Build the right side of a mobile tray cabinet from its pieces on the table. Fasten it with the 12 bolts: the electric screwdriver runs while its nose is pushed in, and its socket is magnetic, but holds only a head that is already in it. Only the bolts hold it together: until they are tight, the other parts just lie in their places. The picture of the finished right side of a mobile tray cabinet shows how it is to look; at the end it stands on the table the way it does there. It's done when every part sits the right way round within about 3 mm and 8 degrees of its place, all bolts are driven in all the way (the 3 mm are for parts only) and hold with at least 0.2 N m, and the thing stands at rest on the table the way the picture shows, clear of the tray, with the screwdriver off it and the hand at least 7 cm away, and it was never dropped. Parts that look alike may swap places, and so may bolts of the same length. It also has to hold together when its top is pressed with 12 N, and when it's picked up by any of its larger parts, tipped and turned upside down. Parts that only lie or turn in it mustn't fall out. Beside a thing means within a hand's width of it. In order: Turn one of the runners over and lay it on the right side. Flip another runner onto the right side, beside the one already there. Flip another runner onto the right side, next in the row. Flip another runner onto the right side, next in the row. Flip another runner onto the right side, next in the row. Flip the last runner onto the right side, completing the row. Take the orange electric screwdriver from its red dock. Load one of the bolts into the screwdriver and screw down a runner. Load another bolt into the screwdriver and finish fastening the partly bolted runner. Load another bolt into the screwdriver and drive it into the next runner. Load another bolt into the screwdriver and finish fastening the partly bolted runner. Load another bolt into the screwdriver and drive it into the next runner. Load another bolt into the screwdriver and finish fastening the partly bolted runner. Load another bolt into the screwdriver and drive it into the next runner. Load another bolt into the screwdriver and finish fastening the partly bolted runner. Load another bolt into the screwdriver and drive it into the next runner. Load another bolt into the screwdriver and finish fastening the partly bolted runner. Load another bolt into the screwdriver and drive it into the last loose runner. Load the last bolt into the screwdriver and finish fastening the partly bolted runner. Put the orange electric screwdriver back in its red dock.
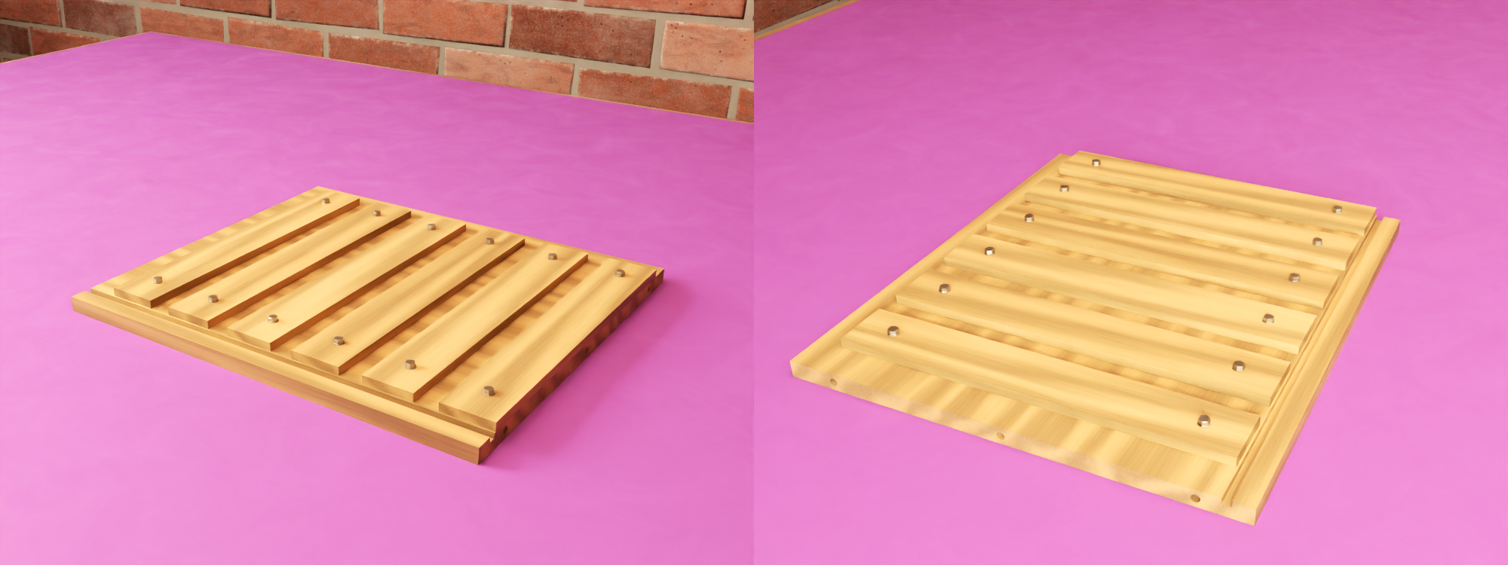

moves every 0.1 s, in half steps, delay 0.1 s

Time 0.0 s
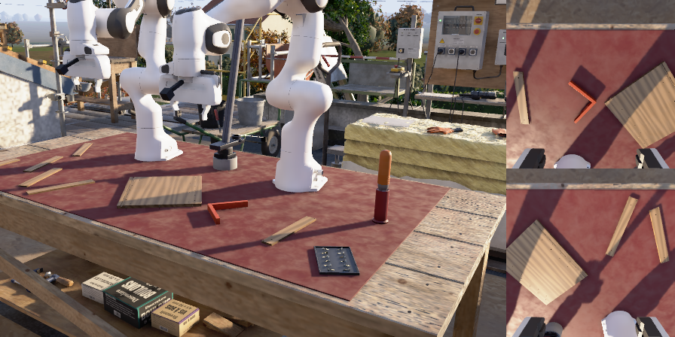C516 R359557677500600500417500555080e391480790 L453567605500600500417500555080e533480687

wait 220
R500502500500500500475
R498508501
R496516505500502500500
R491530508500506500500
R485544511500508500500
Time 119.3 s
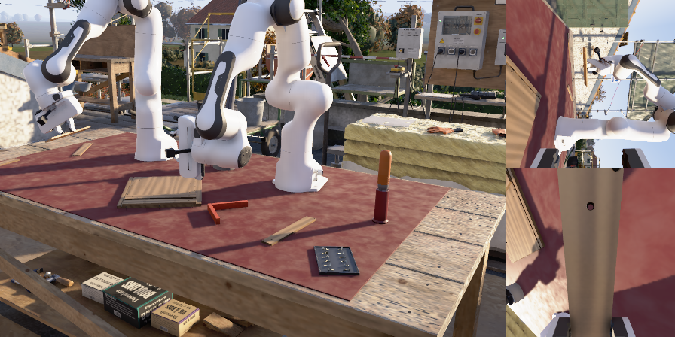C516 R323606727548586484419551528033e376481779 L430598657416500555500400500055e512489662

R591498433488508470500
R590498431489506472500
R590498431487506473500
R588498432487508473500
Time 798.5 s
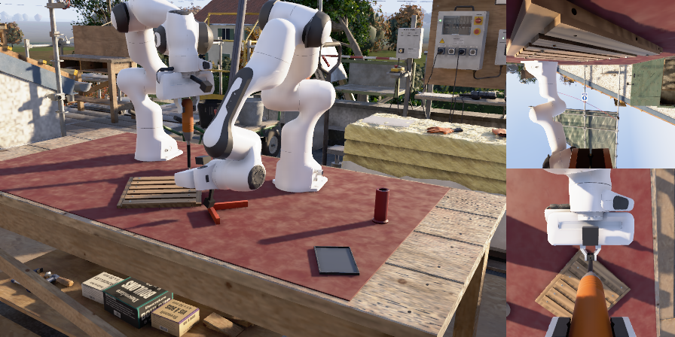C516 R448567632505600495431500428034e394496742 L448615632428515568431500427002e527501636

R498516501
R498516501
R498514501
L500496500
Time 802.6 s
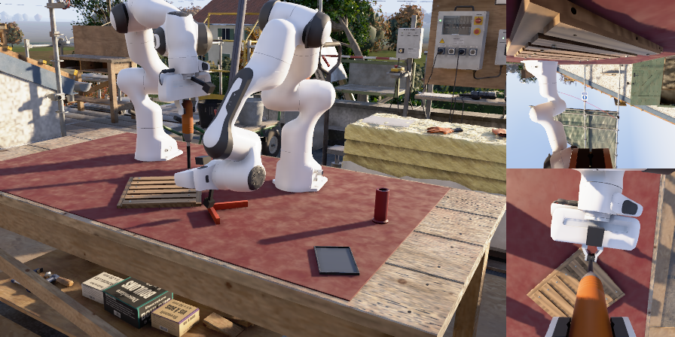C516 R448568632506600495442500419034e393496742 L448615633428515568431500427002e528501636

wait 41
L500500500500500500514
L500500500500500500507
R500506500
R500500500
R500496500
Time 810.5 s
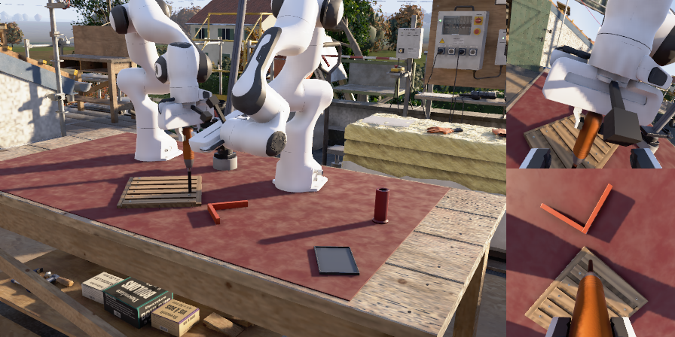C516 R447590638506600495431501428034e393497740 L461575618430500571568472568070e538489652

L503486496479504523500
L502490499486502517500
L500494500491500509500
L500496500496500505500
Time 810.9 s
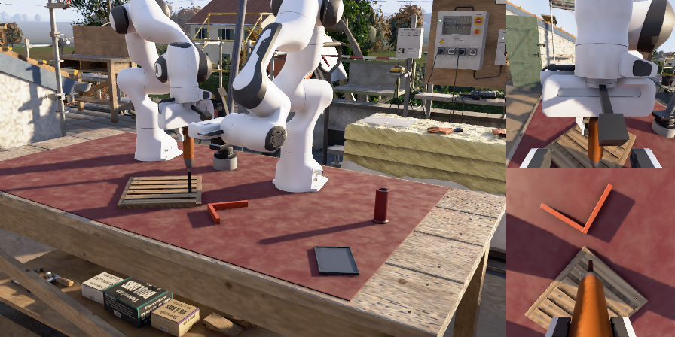C516 R447590638506600495431500428034e393497740 L462571617432500573573498568070e538489654

hold
hold
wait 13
R500500500
R498500501
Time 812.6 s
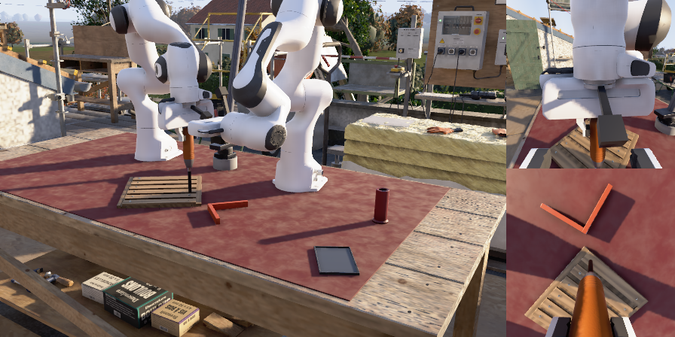C516 R447590638506600495431500428034e393497740 L462571617432500573573500568070e538489654

R497504502
R495506503
R495508503
R494508501
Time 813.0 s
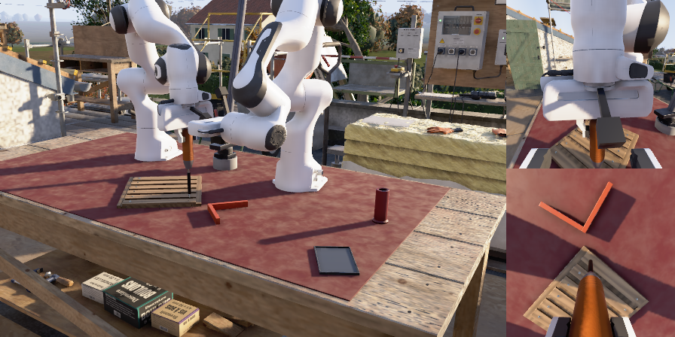C516 R446591639506600495431500428034e393497740 L462571617432500573573500568070e538489654

R496508500
R498508501
R501506502
R500506500
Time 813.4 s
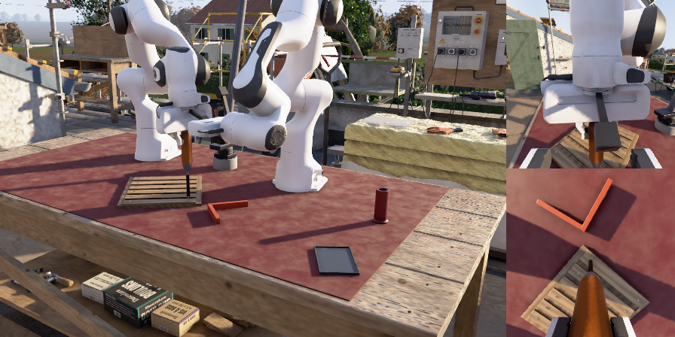C516 R446593639506600495431500428034e393497740 L462571617432500573573500568070e538489654

R500504500
hold
hold
R500498500
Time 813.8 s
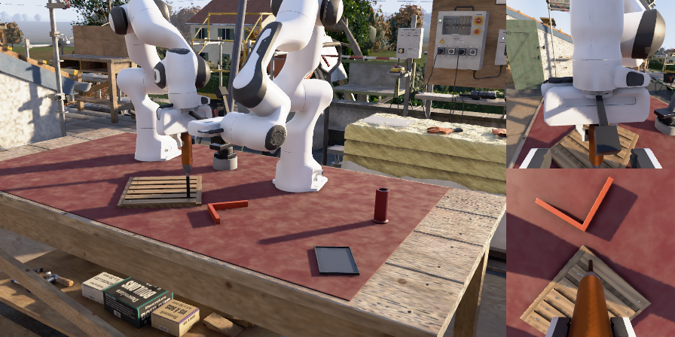C516 R446594639506600495431501428034e393497739 L462571617432500573573500568070e538489654

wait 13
R500502500
R500506500
R500510500
R500512500
R500514500
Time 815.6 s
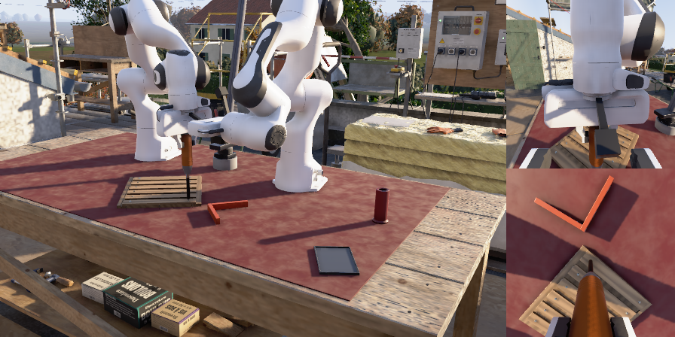C516 R446596639506600495431501428034e393498739 L462571617432500573573500568070e538489654

R498510501497500499500
R498508501
hold
R500510500
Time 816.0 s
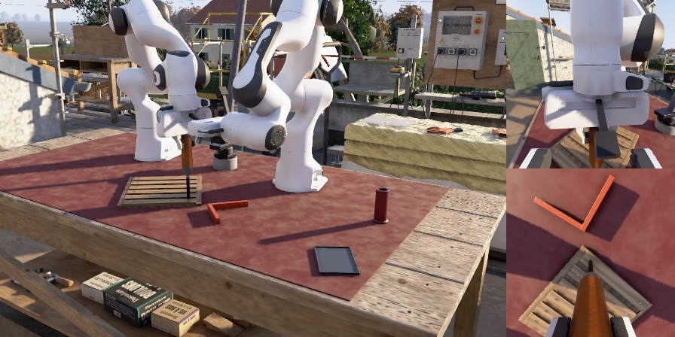C516 R446596639506600495431501427034e393498739 L462571617432500573573500568070e538489654

R500510500
hold
hold
R500510500
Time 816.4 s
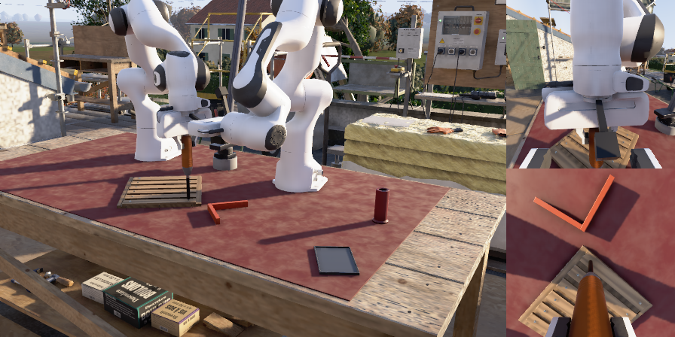C516 R446597639506600495431501427034e393498739 L462571617432500573573500568070e538489654

hold
hold
R498510501
hold
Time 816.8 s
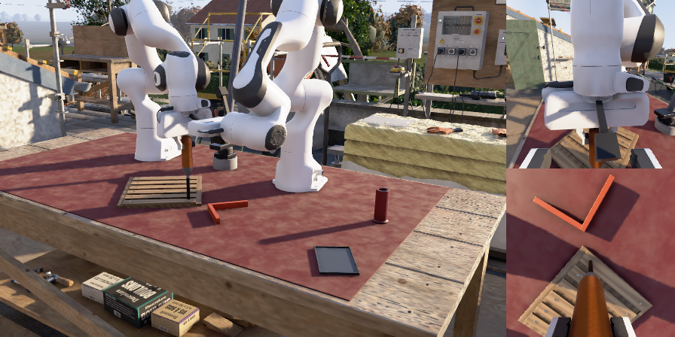C516 R446597639506600495431501427034e393498739 L462571617432500573573500568070e538489654

hold
R500510500
hold
hold
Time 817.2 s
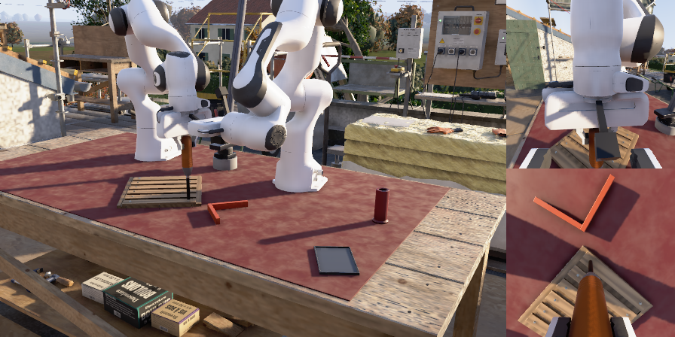C516 R446597639506600495431501427034e393498739 L462571617432500573573500568070e538489654

hold
R500510500
hold
R500512500
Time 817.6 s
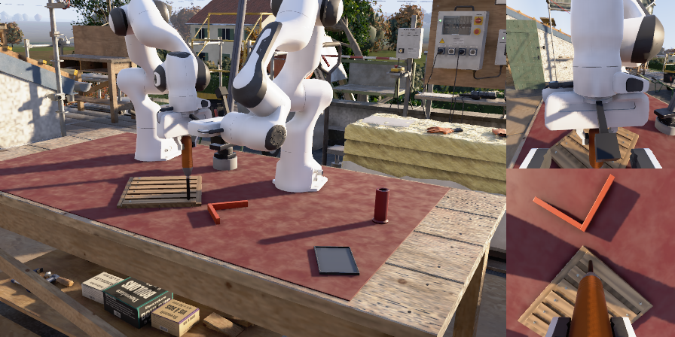C516 R446597639506600495431501427034e393498738 L462571617432500573573500568070e538489654

hold
R498510501
hold
hold
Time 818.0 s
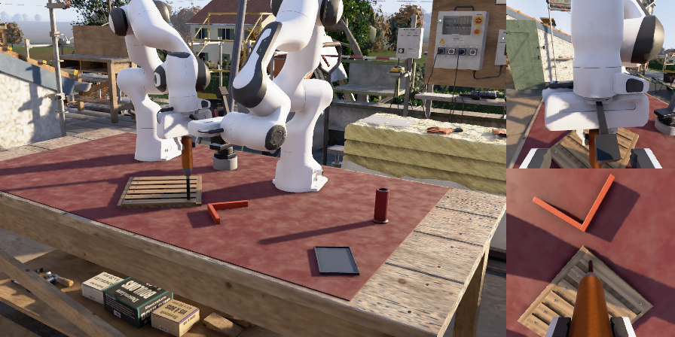C516 R446597639506600495431500427034e393498738 L462571617432500573573500568070e538489654

hold
R500510500
hold
hold
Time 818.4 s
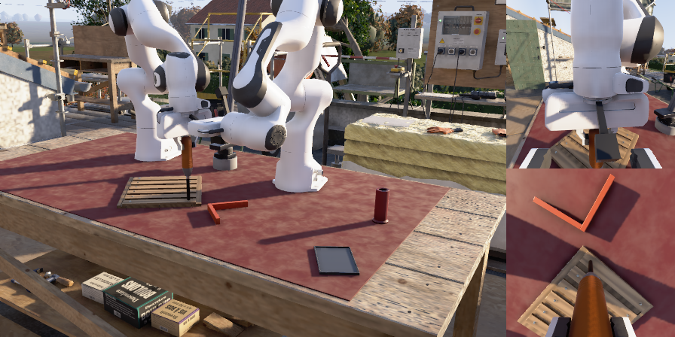C516 R446597639506600495431501427034e393498738 L462571617432500573573500568070e538489654

R498510501
hold
R500510500
R500510500
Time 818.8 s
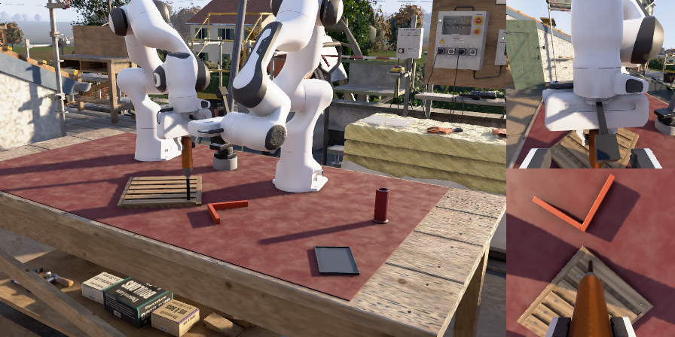C516 R446598639506600495431501427034e393498738 L462571617432500573573500568070e538489654

hold
hold
R498510501
R500512500
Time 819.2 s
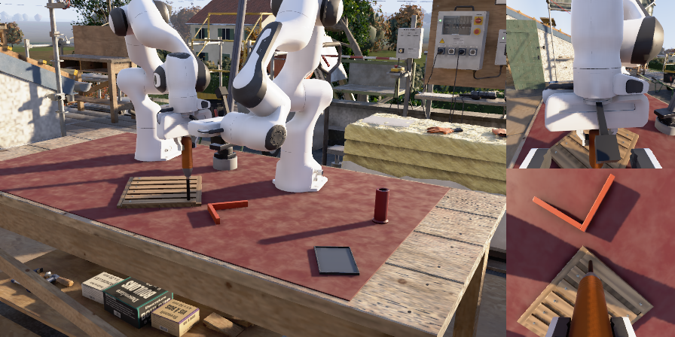C516 R446598639506600495431501427034e393498738 L462571617432500573573500568070e538489654

hold
hold
R498510501
hold
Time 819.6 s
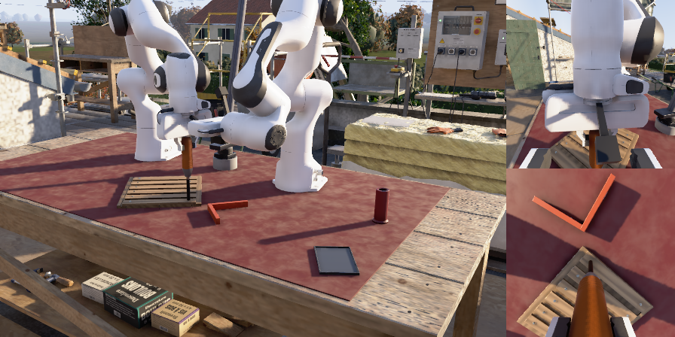C516 R446598639506600495432500427034e393498738 L462571617432500573573500568070e538489654

hold
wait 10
R498508501
R498502501498494501500
R500492500498488501500
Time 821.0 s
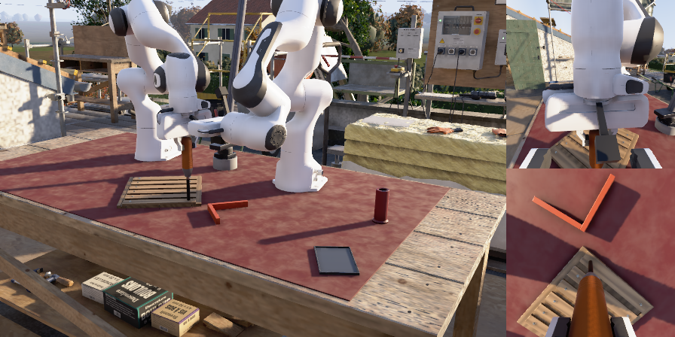C516 R446598639506600495431500427034e393498738 L462571617432500573573500568070e538489654

R499470498500486500500
R497454499500488500500
R500456500
R501484502500498500500
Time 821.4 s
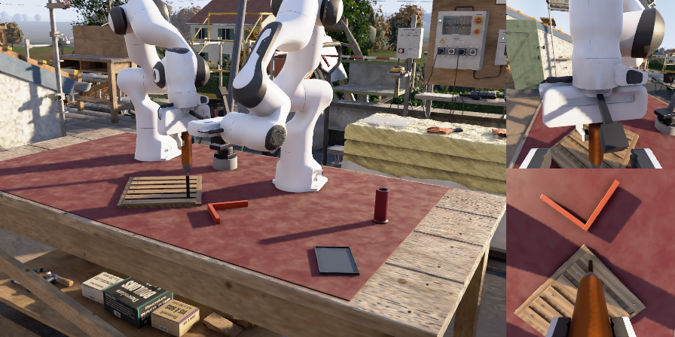C516 R445592639506600495438500421034e392497740 L462571617432500573573500568070e538489654

hold
R499498498
hold
hold
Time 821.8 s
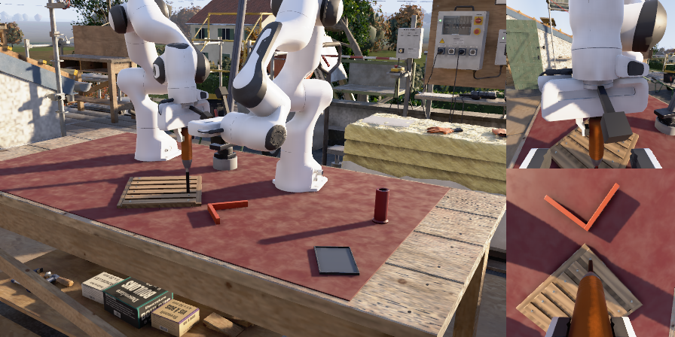C516 R446591639506600495439500421034e392496741 L462571617432500573573500568070e538489654

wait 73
R500496500
R501490497
R502480495500502500500
R502468492
R504454491500504500500
R506440485500506500500
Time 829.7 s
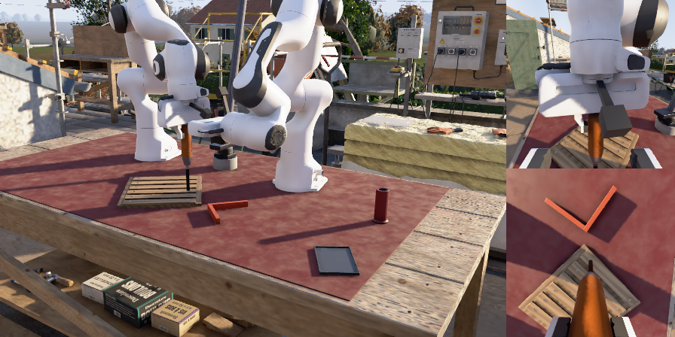C516 R446587638506600495438500422034e392496741 L462571617432500573573500568070e538489654

R508430482500508500500
R507428480500508500500
R506430483500508500500
R506442485
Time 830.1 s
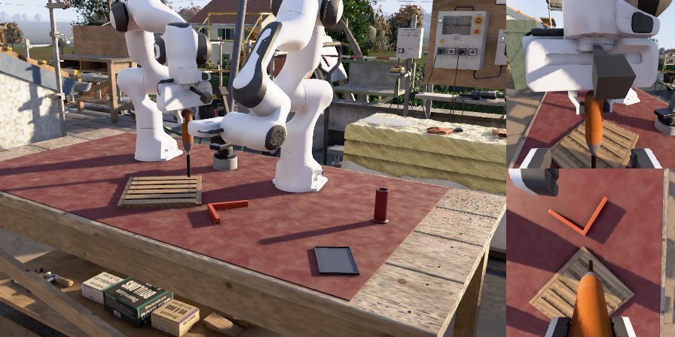C516 R447573635506600495434500425034e393495743 L462571617432500573573500568070e538489654

R505456488498504501500
R502472492
R502482495
R501490497
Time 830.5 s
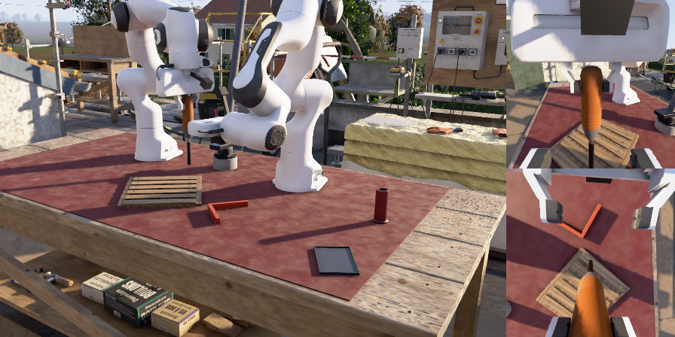C516 R448564632506600494431500427034e394495743 L462571617432500573573500568070e538489654

hold
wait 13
L500500500500500500486
L497502504
L493502508
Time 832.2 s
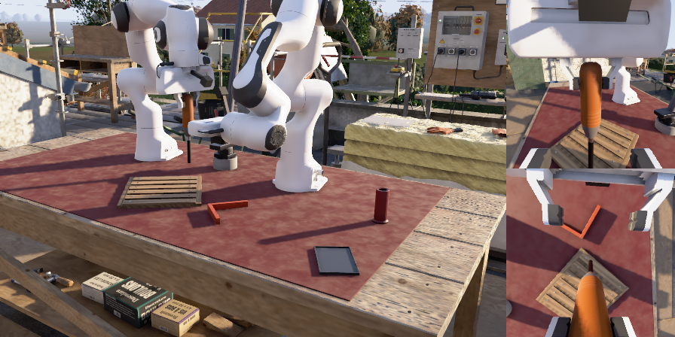C516 R448563632506600494431500427034e394495743 L462571617432500573573500568070e538489654

L485504518
L476506527
L469508535
L466508537
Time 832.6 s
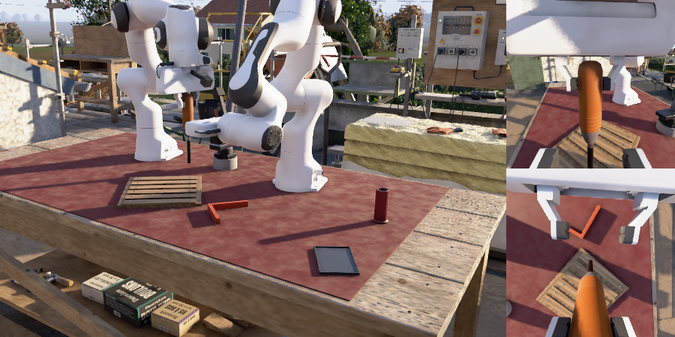C516 R448563632506600494431500427034e394495743 L459572621432500573573500568056e536488655

L469508535
L472504532
L473502529
L474500528
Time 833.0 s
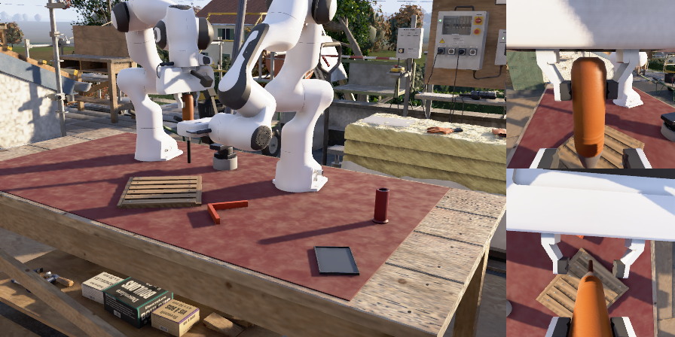C516 R448563632506600494431500427034e394495743 L452573628432500573573500568056e533487658

L477500524
L480500522
L485500515
L491500509
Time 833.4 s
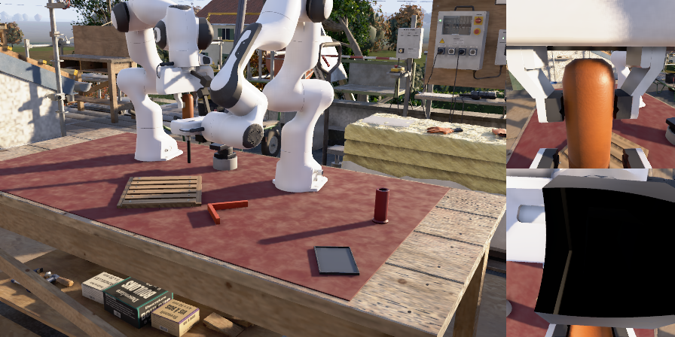C516 R448563632506600494431500427034e394495743 L447573633432500573573500568056e531486660

L496500505
hold
hold
L500500500500500500460
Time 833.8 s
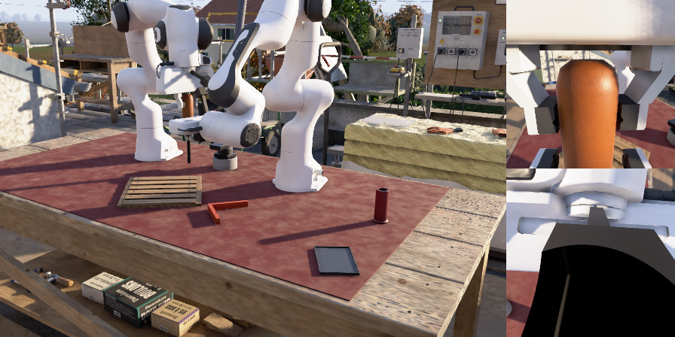C516 R448563632506600494431500427034e394495743 L446573635432500573573500568056e530486661

L500500500500500500460
L500500500500500500460
L500500500500500500460
L500500500500500500465
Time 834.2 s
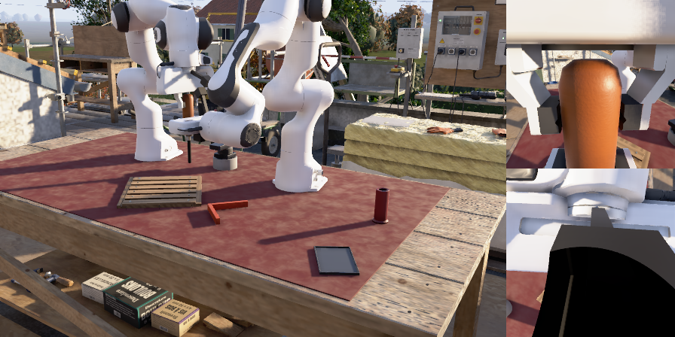C516 R448563632506600494431500427034e394495743 L446573635431500573573500569034e530486661

R497500499
hold
R497498499500502500500
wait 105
R500500500500500500526
hold
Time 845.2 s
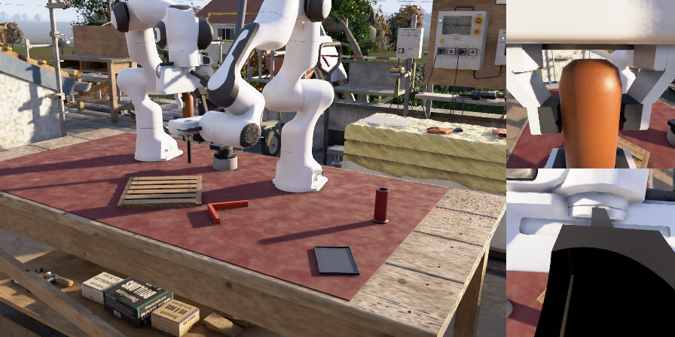C516 R448563632506600494431500427034e394495743 L446573635432500573573500568034e530486661

hold
hold
hold
hold
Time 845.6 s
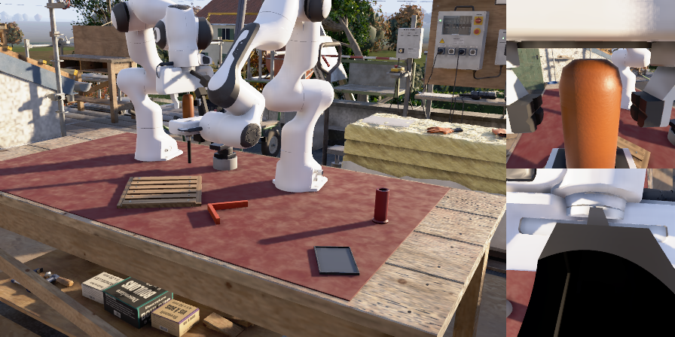C516 R448563632506600494431500427060e394495743 L446574635431500573573500569034e530486661

R500500500
R500492500
R500482500
R500464500
R497452502 L502498499
R489446509 L508498498
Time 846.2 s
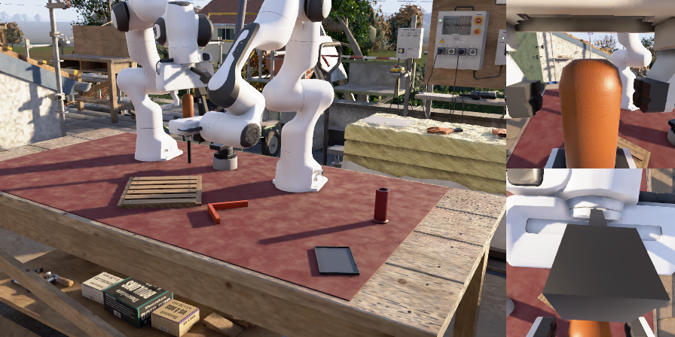C516 R448559632506600494431500427060e394495743 L446574635431500573573500569034e530486661

R478452517 L519498496500496500500
R458464531 L534500495500494500500
R440476545 L548500491500492500500
R427490557 L562500488500490500500
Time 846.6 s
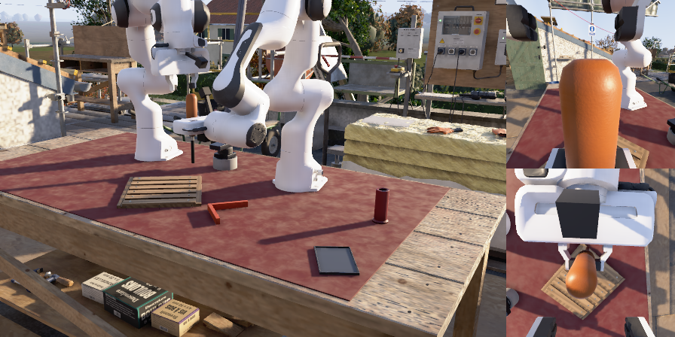C516 R443549636506600494431500427060e393491750 L450574634430500571571500570034e531485663

R421496563 L574500484500488500500
R419500564 L587500479500484500500
R418500562 L595500474500484500500
R419498564 L600500469500484500500
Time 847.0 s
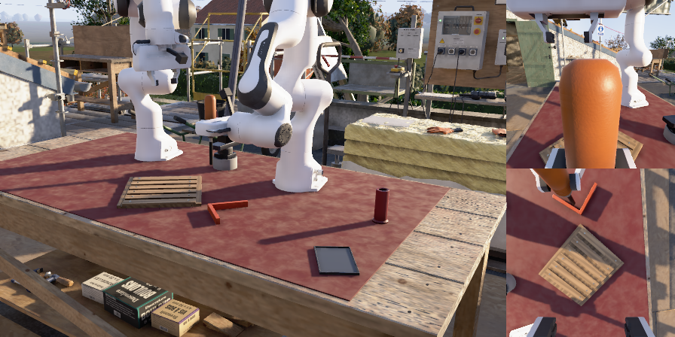C516 R427548648506600494431500427060e392483767 L466574631423500564564501577034e532483669

R414498564 L601502464502484499500
R415498566 L599500460500482500500
R414498567 L596500458500482500500
R415496566 L590500456500484500500
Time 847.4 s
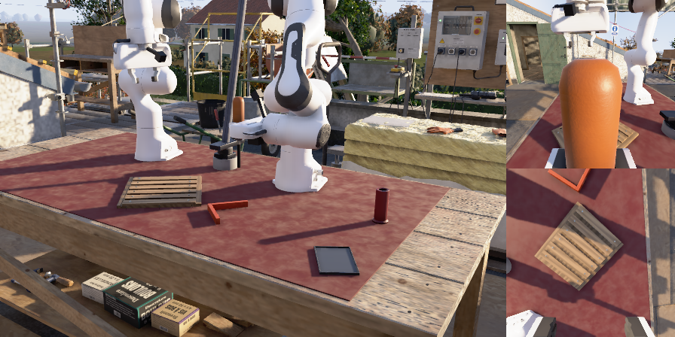C516 R409548662506600494431500427060e394481784 L487574623415501553553500585034e537483670

R416498563 L588502457500484500500
R425500558 L590502461500484500500
R436500550 L595502465500482500500
R455500534 L600502469500482500500
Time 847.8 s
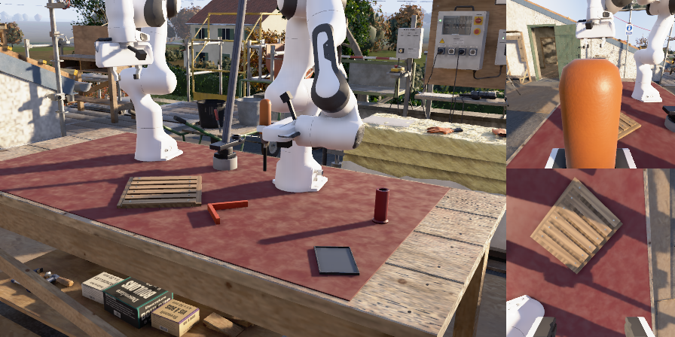C516 R392548676507600494431500427060e396481798 L506574615409501542542500591034e544484667

R471500521 L603502474500482500500
R487500510 L602500482501484502500e545510495
L603500491501484502500
L600500499500482500500
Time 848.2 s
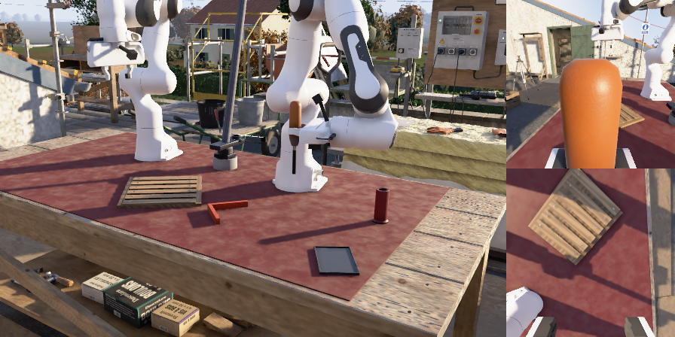C516 R385548681506600494431500427060e397482803 L528575609404500529529500596034e553486665

L598500502500482500500
R500500500 L600502506500484500500
L604504506500484500500
L605502503500482500500
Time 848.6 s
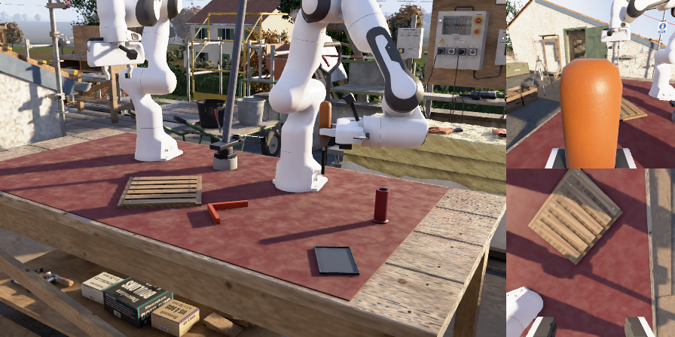C516 R385548681506600494431500427060e397482803 L549575610401500517517500599034e561487666

L605500499500482500500
L603502495500482500500
L598504491501482502500
L584512487501484502500
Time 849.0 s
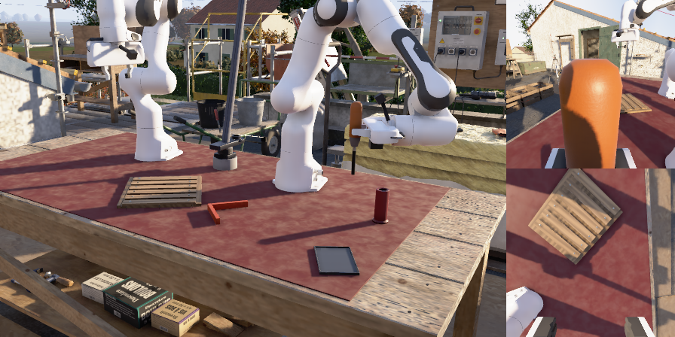C516 R385548681506600494431500427060e397482803 L571575610400501504504501600034e570491666

L572520485500488500500e547528494
L557530487500490500500
L543540492500492500500
L526552492
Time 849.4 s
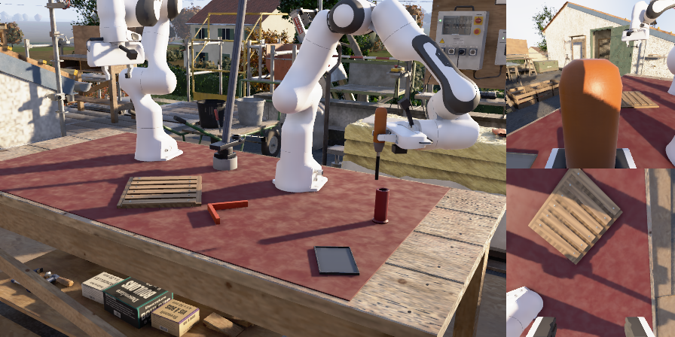C516 R385548681506600494431500427060e397482803 L587580607400501494494500600034e580497664

L513562495500498500500
L503566498
L500566500
L499560498
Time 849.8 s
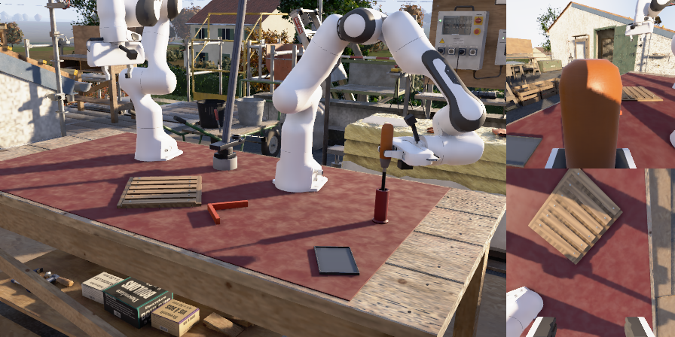C516 R385548681506600494431500427060e397482803 L591592607400500492492500600034e587504660

L499550498
L500540500
L500534500
L500528500
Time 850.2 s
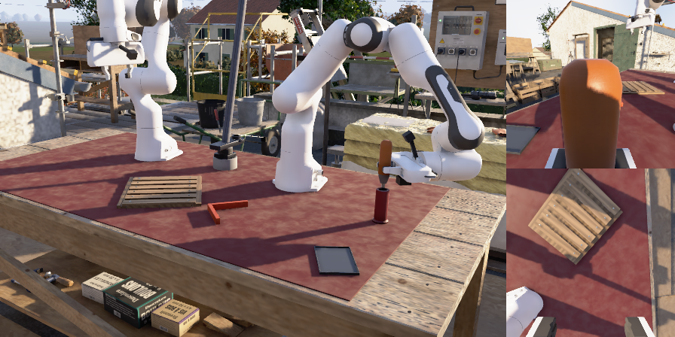C516 R385548681506600494431500427060e397482803 L591603606400500492492500600034e591510657

L500520500
L500516500
L500514500
hold
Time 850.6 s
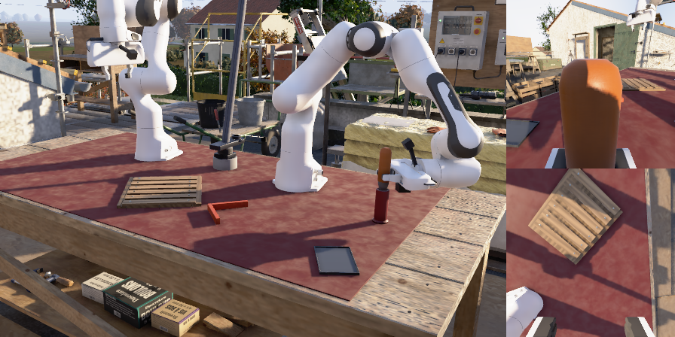C516 R385548681506600494431500427060e397482803 L591609606400501492492500600034e593513656

L500502500
hold
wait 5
L500498500498500501525
hold
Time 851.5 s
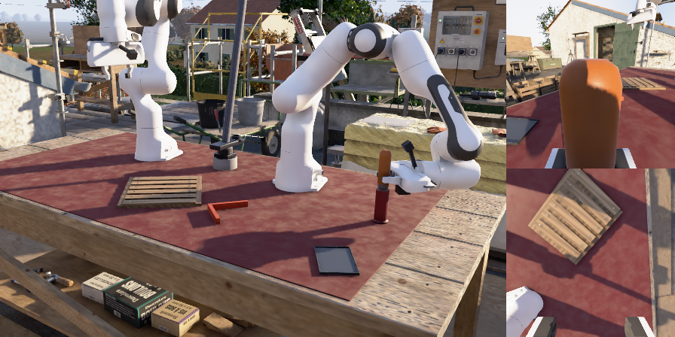C516 R385548681506600494431500427060e397482803 L591610606400501492492500600034e594514655

hold
hold
hold
hold
